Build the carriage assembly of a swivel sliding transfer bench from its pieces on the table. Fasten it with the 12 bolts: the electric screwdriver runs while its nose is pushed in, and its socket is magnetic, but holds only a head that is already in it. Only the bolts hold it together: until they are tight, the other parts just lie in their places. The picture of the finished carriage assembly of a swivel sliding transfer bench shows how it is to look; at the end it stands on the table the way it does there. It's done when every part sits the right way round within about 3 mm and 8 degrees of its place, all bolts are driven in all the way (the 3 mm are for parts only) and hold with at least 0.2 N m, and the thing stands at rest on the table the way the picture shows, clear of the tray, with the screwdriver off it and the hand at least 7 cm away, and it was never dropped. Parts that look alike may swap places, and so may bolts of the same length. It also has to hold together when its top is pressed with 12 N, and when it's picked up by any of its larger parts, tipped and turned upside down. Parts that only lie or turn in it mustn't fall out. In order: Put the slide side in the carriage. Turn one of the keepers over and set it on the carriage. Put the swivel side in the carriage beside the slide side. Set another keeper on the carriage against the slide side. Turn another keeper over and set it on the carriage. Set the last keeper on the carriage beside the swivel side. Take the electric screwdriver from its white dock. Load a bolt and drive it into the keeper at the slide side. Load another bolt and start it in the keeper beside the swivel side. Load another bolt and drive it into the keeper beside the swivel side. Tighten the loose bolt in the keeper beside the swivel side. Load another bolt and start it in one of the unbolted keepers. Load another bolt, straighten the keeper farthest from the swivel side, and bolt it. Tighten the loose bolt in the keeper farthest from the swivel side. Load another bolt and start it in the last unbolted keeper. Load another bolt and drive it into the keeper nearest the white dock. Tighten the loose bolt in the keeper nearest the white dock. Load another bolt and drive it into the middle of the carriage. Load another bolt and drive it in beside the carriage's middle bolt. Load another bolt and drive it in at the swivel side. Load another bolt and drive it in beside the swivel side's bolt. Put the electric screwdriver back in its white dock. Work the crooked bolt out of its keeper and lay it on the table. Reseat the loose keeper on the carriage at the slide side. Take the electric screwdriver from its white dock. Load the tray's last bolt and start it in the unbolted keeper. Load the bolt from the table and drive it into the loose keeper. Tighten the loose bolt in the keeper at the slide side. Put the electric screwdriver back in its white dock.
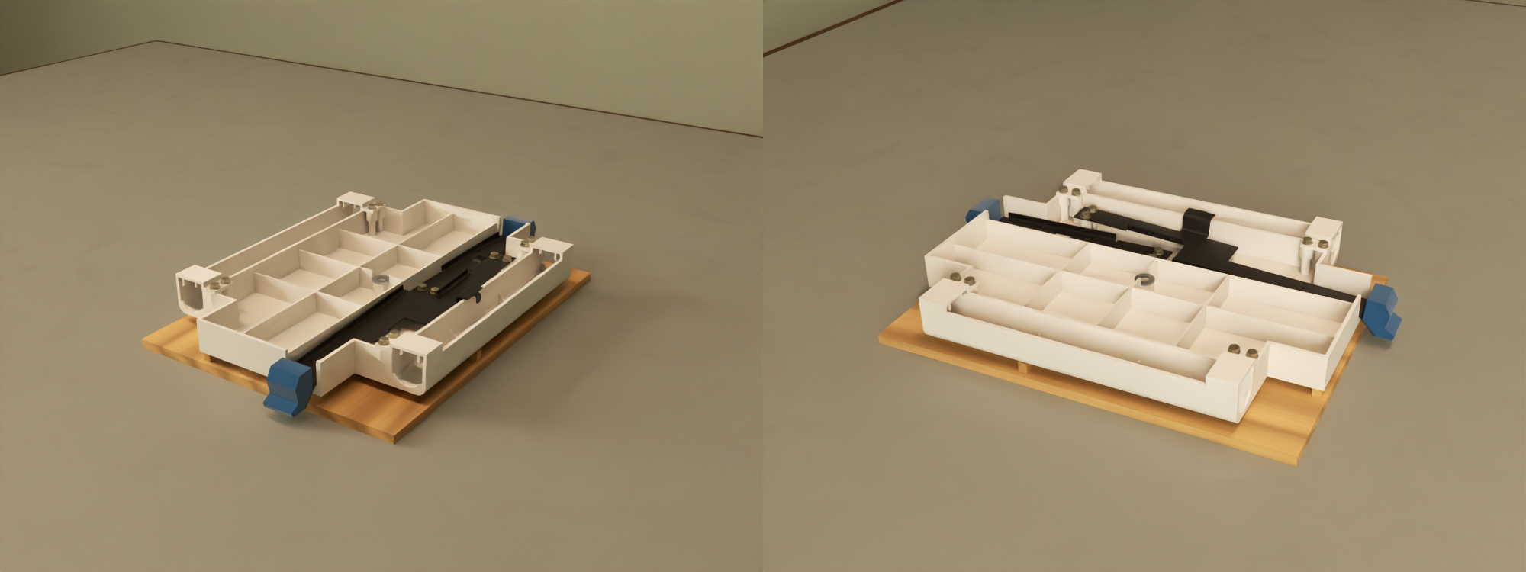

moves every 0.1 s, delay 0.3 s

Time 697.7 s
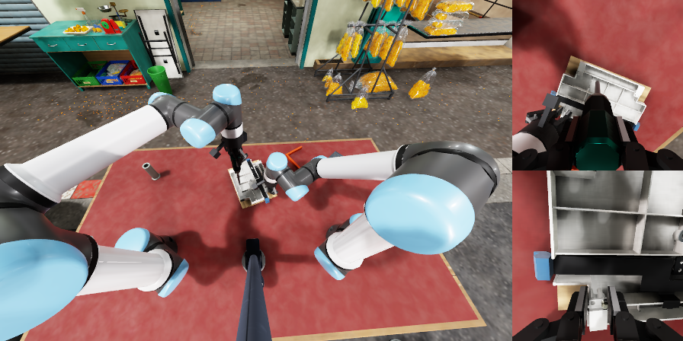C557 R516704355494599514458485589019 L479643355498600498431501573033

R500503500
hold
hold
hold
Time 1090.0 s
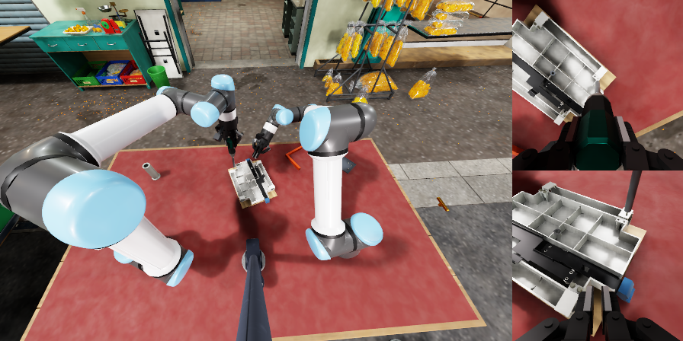C557 R499699407453565440422500562007 L470654388497600496411499545033

hold
hold
hold
hold
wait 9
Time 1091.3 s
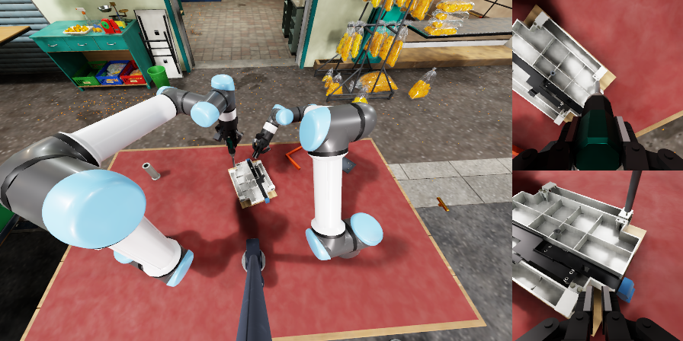C557 R499699407453565440422500562007 L470654388497600496411499545033

hold
hold
hold
hold
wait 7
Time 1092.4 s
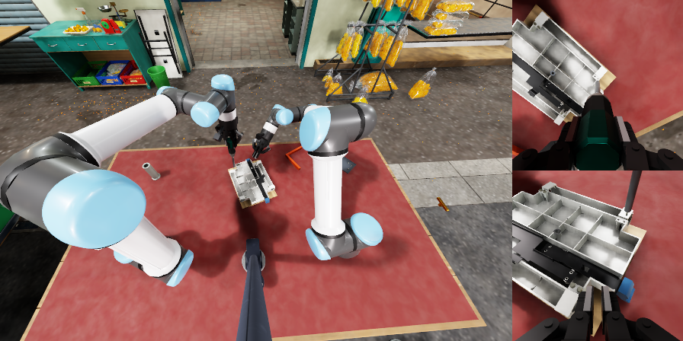C557 R499699407453565440422500562007 L470654388497600496411499545033

hold
hold
hold
hold
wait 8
